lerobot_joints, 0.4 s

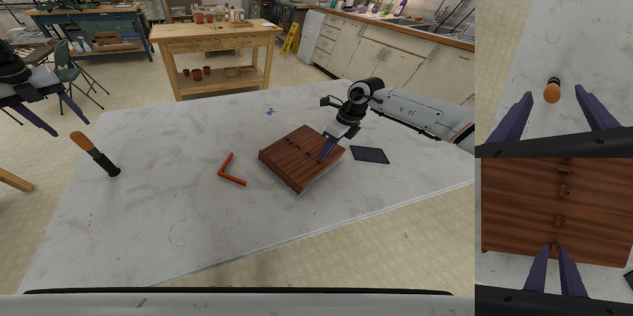R joints 81 46 -87 72 -95 84 -11, 555 -337 111, 1 1 -100, 60 -80 0, 19. L joints 103 59 -97 60 -93 89 -136, 554 542 254, 13 12 -99, 69 -72 0, 76. Torso joints 373. Base. Head 0 50. Camera 147 0 577, 64 0 -77, 0 -100 0
{"right_j1.pos": 80.9, "right_j2.pos": 46.1, "right_j3.pos": -87.5, "right_j4.pos": 71.9, "right_j5.pos": -94.7, "right_j6.pos": 83.6, "right_j7.pos": -11.1, "right_grip.pos": 15, "left_j1.pos": 102.7, "left_j2.pos": 58.9, "left_j3.pos": -97.2, "left_j4.pos": 60.0, "left_j5.pos": -93.3, "left_j6.pos": 89.4, "left_j7.pos": -135.9, "left_grip.pos": 60, "t1.pos": 372.7, "forward.pos": 0.0, "left.pos": 0.0, "turn_left.pos": 0.0, "pan.pos": 0.1, "tilt.pos": 50.0}

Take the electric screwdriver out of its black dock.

{"right_j1.pos": 80.9, "right_j2.pos": 46.1, "right_j3.pos": -87.5, "right_j4.pos": 71.9, "right_j5.pos": -94.7, "right_j6.pos": 83.6, "right_j7.pos": -11.1, "right_grip.pos": 15, "left_j1.pos": 96.9, "left_j2.pos": 60.5, "left_j3.pos": -97.6, "left_j4.pos": 61.9, "left_j5.pos": -93.4, "left_j6.pos": 83.0, "left_j7.pos": -134.9, "left_grip.pos": 44, "t1.pos": 372.8, "forward.pos": -0.1, "left.pos": 0.0, "turn_left.pos": 0.0, "pan.pos": 0.1, "tilt.pos": 50.0}
